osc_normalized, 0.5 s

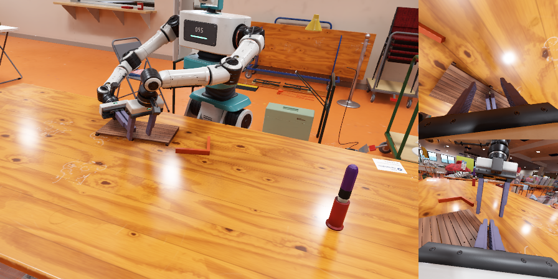R 583 46 48, 16 94 -29, 99 -17 0, 6. L 596 110 51, -6 -37 -93, 99 -17 0, 71. Base. Camera 1262 975 570, -71 -55 -44, -64 77 7

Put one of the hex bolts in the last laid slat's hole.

[0.010, -0.009, -0.025, 0.000, 0.000, 0.000, 1.00, 0.000, 0.000, 0.000, 0.000, 0.000, 0.000, -0.11, 0.000, 0.000, 0.000]
